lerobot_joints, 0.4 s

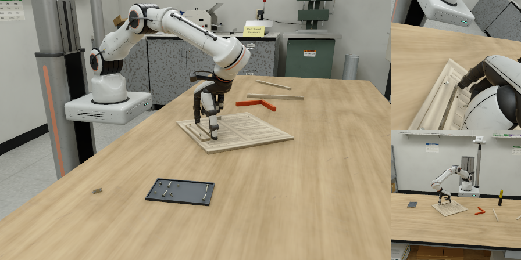R joints 29 54 55 -37 136 151, 578 -253 792, -2 2 -100, -61 79 2, 88, tips 22 -8 177, 22 141 178, 9 62 100, -14 58 89, -30 57 81. Torso joints 380. Base. Camera 857 -1277 1167, -28 90 -34, 96 29 -1
{"j1.pos": 29.4, "j2.pos": 54.1, "j3.pos": 54.6, "j4.pos": -36.6, "j5.pos": 136.0, "j6.pos": 151.3, "grip.pos": 64, "thumb_x.pos": 21.6, "thumb_y.pos": -7.8, "thumb_z.pos": 176.5, "index_x.pos": 21.5, "index_y.pos": 140.7, "index_z.pos": 177.9, "middle_x.pos": 8.5, "middle_y.pos": 61.7, "middle_z.pos": 99.8, "ring_x.pos": -14.5, "ring_y.pos": 58.1, "ring_z.pos": 88.9, "little_x.pos": -29.8, "little_y.pos": 56.5, "little_z.pos": 80.5, "t1.pos": 380.0, "forward.pos": 0.0, "left.pos": 0.0, "turn_left.pos": 0.0}

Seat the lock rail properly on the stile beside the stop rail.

{"j1.pos": 29.2, "j2.pos": 53.1, "j3.pos": 56.3, "j4.pos": -34.9, "j5.pos": 132.9, "j6.pos": 153.4, "grip.pos": 53, "thumb_x.pos": 21.6, "thumb_y.pos": -4.6, "thumb_z.pos": 177.3, "index_x.pos": 21.5, "index_y.pos": 136.9, "index_z.pos": 178.7, "middle_x.pos": 8.5, "middle_y.pos": 61.7, "middle_z.pos": 100.0, "ring_x.pos": -14.2, "ring_y.pos": 57.9, "ring_z.pos": 89.1, "little_x.pos": -29.4, "little_y.pos": 56.4, "little_z.pos": 80.4, "t1.pos": 380.0, "forward.pos": 0.1, "left.pos": 0.0, "turn_left.pos": 0.0}
